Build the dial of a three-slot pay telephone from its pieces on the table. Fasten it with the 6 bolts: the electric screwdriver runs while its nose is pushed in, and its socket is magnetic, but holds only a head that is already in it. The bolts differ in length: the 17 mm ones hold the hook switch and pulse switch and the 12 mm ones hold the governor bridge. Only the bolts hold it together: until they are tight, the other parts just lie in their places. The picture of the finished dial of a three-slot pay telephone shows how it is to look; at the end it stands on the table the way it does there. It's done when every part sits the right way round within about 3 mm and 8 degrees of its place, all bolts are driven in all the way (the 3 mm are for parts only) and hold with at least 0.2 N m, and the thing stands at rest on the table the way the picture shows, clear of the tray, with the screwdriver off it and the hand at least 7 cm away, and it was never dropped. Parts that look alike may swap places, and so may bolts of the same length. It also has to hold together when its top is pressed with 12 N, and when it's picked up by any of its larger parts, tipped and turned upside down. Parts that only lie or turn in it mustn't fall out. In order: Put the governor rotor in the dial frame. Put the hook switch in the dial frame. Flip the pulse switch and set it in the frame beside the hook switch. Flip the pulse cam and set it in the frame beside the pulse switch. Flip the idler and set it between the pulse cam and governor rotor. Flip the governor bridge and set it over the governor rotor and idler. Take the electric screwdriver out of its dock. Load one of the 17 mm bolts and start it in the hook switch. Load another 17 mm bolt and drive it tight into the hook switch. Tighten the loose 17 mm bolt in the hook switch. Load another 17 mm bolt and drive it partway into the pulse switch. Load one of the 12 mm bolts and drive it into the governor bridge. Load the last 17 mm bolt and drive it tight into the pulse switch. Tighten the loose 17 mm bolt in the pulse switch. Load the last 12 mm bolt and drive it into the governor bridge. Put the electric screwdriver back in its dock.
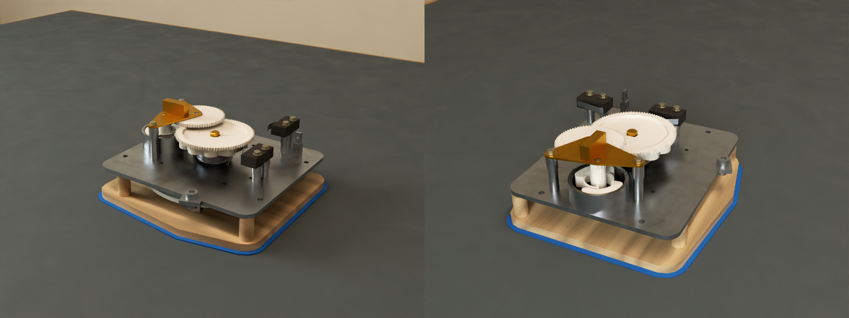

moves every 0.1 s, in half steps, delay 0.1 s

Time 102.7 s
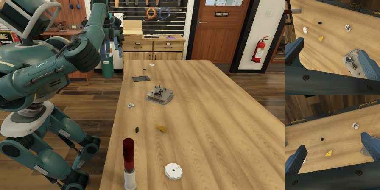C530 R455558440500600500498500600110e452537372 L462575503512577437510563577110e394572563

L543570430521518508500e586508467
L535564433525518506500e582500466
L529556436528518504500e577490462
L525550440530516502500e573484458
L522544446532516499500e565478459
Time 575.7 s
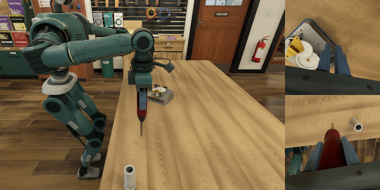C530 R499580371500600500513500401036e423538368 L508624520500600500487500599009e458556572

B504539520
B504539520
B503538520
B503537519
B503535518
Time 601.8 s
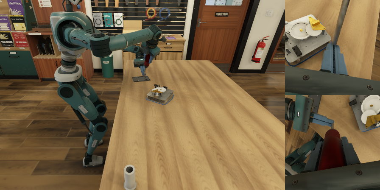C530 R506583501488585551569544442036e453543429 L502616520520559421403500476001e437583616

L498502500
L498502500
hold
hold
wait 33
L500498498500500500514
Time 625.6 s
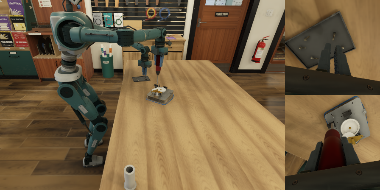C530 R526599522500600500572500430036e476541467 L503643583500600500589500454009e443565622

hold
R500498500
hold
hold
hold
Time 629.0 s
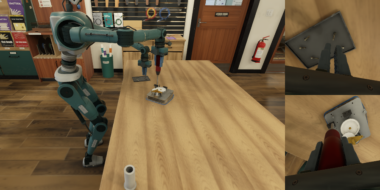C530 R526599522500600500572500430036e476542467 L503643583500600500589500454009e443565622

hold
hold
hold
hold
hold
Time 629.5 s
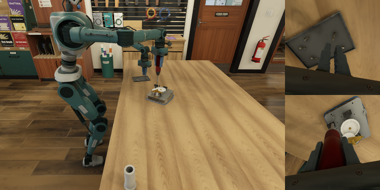C530 R526600522500600500572500430036e476542467 L503643583500600500589500454009e443565622

R500510500
hold
hold
hold
hold
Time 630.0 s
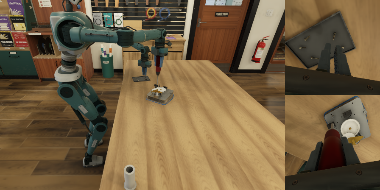C530 R526600522500600500572500430036e476542467 L503643583500600500589500454009e443565622

hold
hold
hold
hold
hold
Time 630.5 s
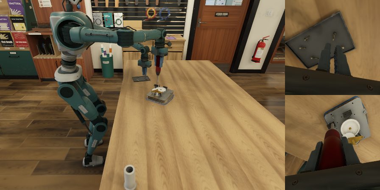C530 R526600522500600500572500430036e476542467 L503643583500600500589500454009e443565622

hold
hold
R500504500
R500496500
R500484500
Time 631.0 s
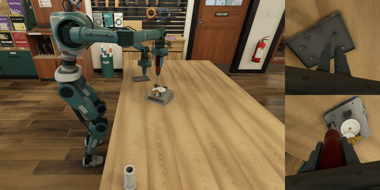C530 R526600522500600500572500430036e476542467 L503643583500600500589500454009e443565622

R500472500
R500458502
R498456502
R500464502
R500478500
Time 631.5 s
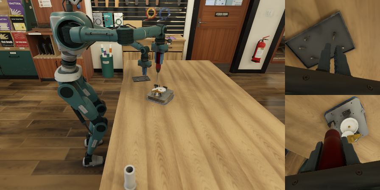C530 R526593522500600500572500430036e476539467 L503643583500600500589500454009e443565622

hold
hold
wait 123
L500502500
L500506502
L500514504500498500500
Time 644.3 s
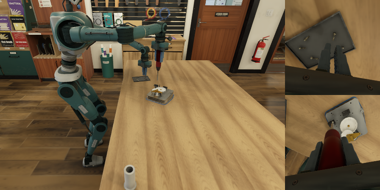C530 R526591522500600500572500430036e476538467 L503643583500600500589500454009e443565622

L502522506500496500500
L505528508500496500500
L504528506
L502526504500498500500
L500518502
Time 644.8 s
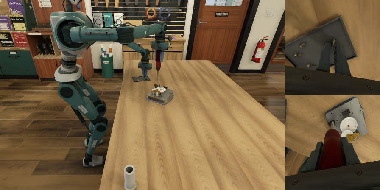C530 R526591522500600500572500430036e476538467 L504650584500600500590500456009e443569620

L500512502
L500508500
hold
L500502500
L500502500500500500491
hold
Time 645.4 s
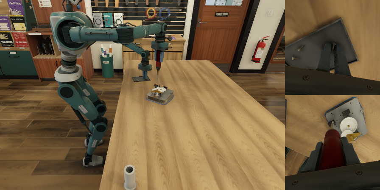C530 R526591522500600500572500430036e476538467 L504652585500600500590500456009e442570619

hold
hold
hold
hold
hold
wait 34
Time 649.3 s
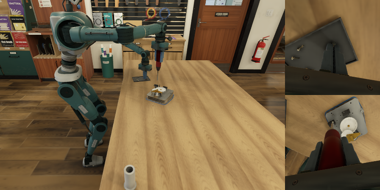C530 R526591522500600500572500430036e476538467 L504652585500600500590500456002e442570618

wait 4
R500492500 L498500502
R498486500500500502500 L498496502
R490474501502500506500 L498486500
R480466500505500510500 L500474498500502498500
R464458499511500517500 L497466492498508496500
R448454500516500529500 L495464486497514492500
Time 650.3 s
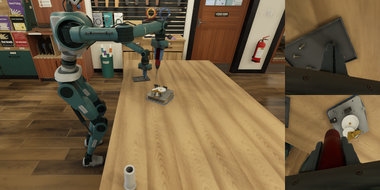C530 R524587523496600502572504431036e475537466 L504649585500600500590500456002e442569620

R434462499521500536500 L490464475495524486500
R424480498525500540500 L485468465493534483500
R426500498523500540500 L482470453492544475500e489482539
R438512501521500534500 L479472441492554469500
R456516501514500525500 L475472436493558464500
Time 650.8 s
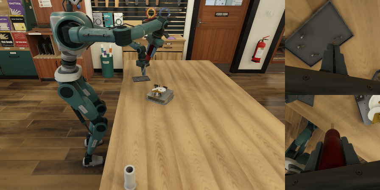C530 R508580522467592520565538434036e473539459 L501641577513599494575486435002e440565629

R472514500509500515500 L475474436497558464500
R486508501 L477472438499554462500
L477474438501554462500
L475474440505552459500
R500498500500500502500 L475472440507550457500
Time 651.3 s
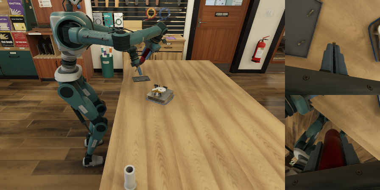C530 R501583522456586527560550438036e472544456 L495634561538590479526467409002e438563635

L475472438511548455500
L473472436514548451500
L473470436514546451500
L475472442516542453500
L480476449515534459500
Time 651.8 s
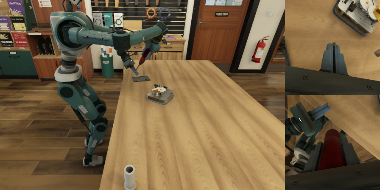C530 R501584522455585527560551438036e472544456 L489626545560572466472478406002e438564633

L483480459511526465500
L488484471508518475500
L490488481507512483500
L495494490503506492500
L498498496502502496500
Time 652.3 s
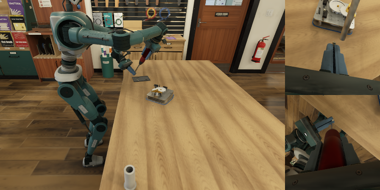C530 R501584522455585527560551438036e472544456 L485621535570558458449499414002e440566629

hold
hold
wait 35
L498496498
L496492494
L495488492
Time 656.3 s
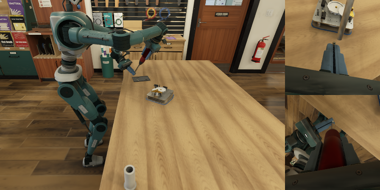C530 R501584522455585527560551438036e472544456 L484621534570557458448500414002e440566629

L498486494
L500488496
L502490498
L504490498
L504490498
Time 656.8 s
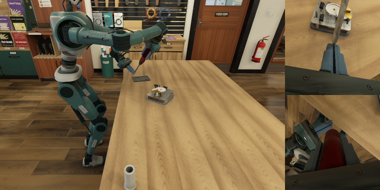C530 R501584522455585527560551438036e472544456 L484618533570557458448500414002e441565628

L506488498
L508486497
L508486495
L508486495
hold
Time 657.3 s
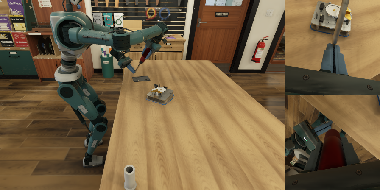C530 R502583522455585527560551438036e472543456 L485617533570558458448500414001e441563628

hold
hold
L502496500
L500500500
L498504502
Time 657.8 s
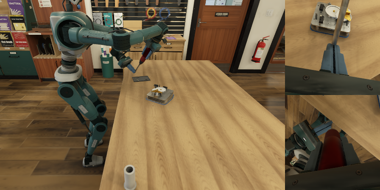C530 R502583522455585527560551438036e472543456 L485616532570558458448500414001e441563628

hold
hold
hold
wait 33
L500500500500500500514
L500500500500500500508
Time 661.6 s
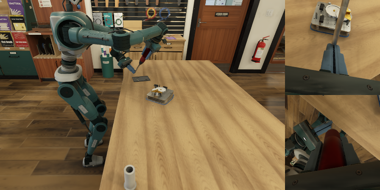C530 R502583522455585527560551438036e472544456 L485617533570558458448500414002e441564628

L500500500
hold
L498498500
L494496502
L490492507
R502500500500500498500 L485486509
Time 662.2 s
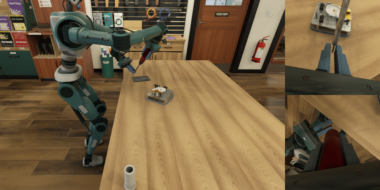C530 R501583522455585527559551438036e472544456 L484617533570558458448500414009e441564628

R510500499497498492500 L481486516500500502500
R520500500495494484500 L484490527501498508500
R534500503492488477500 L493500539503494516500
R547502506488484469500 L506510546506492526500
R559506505485482461500 L518524553507488534500
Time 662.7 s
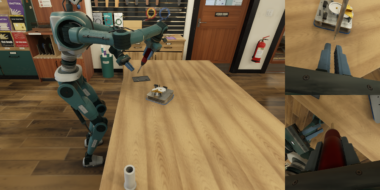C530 R505584523463590522567542439036e473542458 L481614539568562460450498413009e440560633

R567510507480478455500 L533536562509484541500
R565514505481478457500 L540546569512480547500
R553520506483482467500 L546546573514478549500
R536526503490488477500 L544546573514478549500
R518526501495494488500 L542542571514478545500
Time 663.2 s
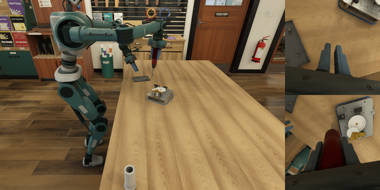C530 R521588524494600503586507449035e475539466 L489624555545586475466490406009e441549635

R506522500498498494500 L538542569515478543500
R502514500 L537544567517478543500
R500506500 L533544560517478539500
L526542550514482531500
L519536537512488521500
